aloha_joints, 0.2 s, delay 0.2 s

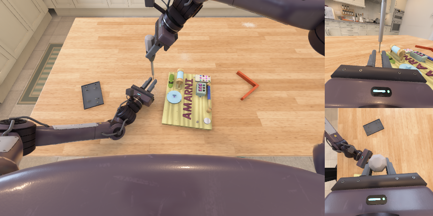R joints 100 23 -97 79 -56 27 66, 566 49 251, 0 58 -82, 100 0 0, 34. L joints 40 39 -99 90 52 -6 -126, 559 47 80, 86 -51 0, -51 -86 0, 16. Torso joints 706. Base. Head 0 62. Camera 121 1 637, 46 0 -89, 0 -100 0
[0.699, 0.682, -1.736, 1.562, 0.899, -0.104, -2.206, 0.15, 1.739, 0.397, -1.697, 1.376, -0.973, 0.467, 1.151, 0.31, 0.706, 0.000, 0.000, 0.000, -0.001, 1.082]

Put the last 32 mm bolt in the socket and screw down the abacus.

[0.695, 0.675, -1.737, 1.550, 0.902, -0.099, -2.204, 0.15, 1.776, 0.466, -1.705, 1.412, -0.992, 0.506, 1.132, 0.00, 0.709, 0.000, 0.000, 0.000, 0.000, 1.080]
